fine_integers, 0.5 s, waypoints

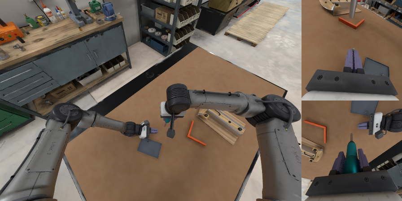R 406 -88 307, 3 1 -100, -1 100 1, 34. L 390 -31 69, 0 -94 -34, -100 0 0, 2. Base. Head 0 60. Camera 227 0 765, 50 0 -87, 0 -100 0
40552,-8768,30688,-94,31154,83,3401,38972,-3099,6911,14540,-14579,10228,177,0,0,0,13,10457

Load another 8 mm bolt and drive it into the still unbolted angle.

39202,-6019,28505,-99,31166,126,0,39032,-4546,7704,14098,-14086,10609,44,-5,-9,-5,22,10455
